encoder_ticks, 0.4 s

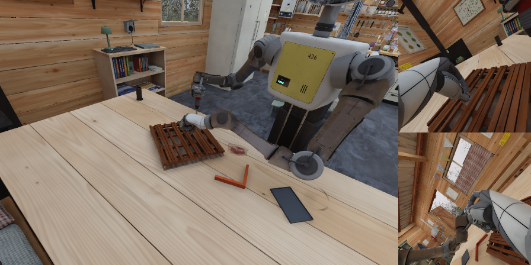R joints -21 40 17 120 145 -59 3, 374 -283 246, -17 97 17, 97 14 20, 0, tips 25 84 119, 26 83 97, 6 36 62, -12 33 59. L joints 38 12 -66 99 7 -42 41, 552 -213 97, 21 -40 -89, -55 70 -45, 0, tips 19 -46 122, 20 -57 123, 7 -47 74, -11 -44 66. Torso joints 730. Base. Camera 942 409 605, -50 -65 -57, -83 56 9
1808,2501,2247,3412,3699,1371,2084,0,25,84,119,26,83,97,6,36,62,-12,33,59,2486,2184,1301,3170,2130,1574,2519,0,19,-46,122,20,-57,123,7,-47,74,-11,-44,66,730,0,0,2048

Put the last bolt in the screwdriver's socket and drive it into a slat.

1812,2472,2262,3412,3673,1353,2109,0,28,96,109,25,77,96,6,39,60,-12,35,56,2486,2184,1302,3170,2131,1573,2519,0,20,-47,121,20,-55,122,7,-47,74,-11,-44,66,730,0,0,2048
